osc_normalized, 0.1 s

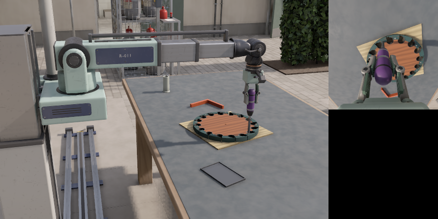R 775 -17 189, 1 -1 -100, -100 1 -1, 32. Base. Camera 83 -1375 728, 21 91 -37, 97 -22 -1

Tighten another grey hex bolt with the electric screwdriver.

[0.000, -0.001, -0.011, 0.000, 0.000, 0.000, 0.55, 0.000, 0.000, 0.000]
